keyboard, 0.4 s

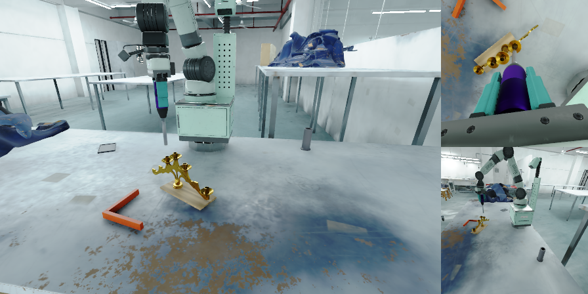R -181 108 660, 0 100 0, -44 0 90, 36. Camera 401, 0 36 93, 100 0 0

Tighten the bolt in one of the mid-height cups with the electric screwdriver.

> f5 x10
